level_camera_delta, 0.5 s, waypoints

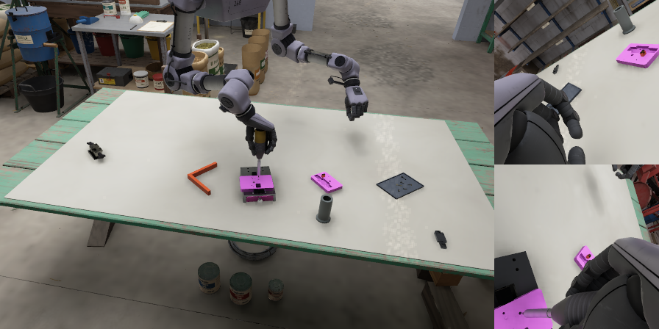R 51 659 1014, 5 95 -32, 83 14 54, 25, tips 15 26 124, 22 66 126, 5 66 125, -12 59 122, -31 61 109. L 443 705 1325, 3 98 -17, -16 18 97, 0, tips 15 -35 108, 22 -58 109, 5 -43 74, -11 -40 66, -27 -38 59. Base. Camera 827, 1 58 82, 100 -1 0

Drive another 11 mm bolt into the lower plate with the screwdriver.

R501504501500500501485t505539483i498476491m499487494r500500500l499501500 L500500500500500500499t500500500i499501500m500500500r500500500l500500500 B500500500
